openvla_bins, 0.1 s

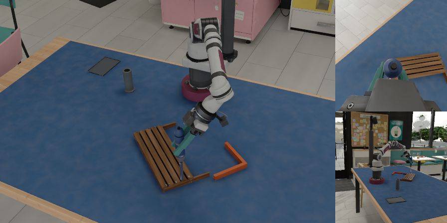R 28 115 1401, -53 71 45, -14 -60 78, 30. Camera 1130, -6 -79 -61

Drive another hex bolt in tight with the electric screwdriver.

128 128 128 128 128 128 2
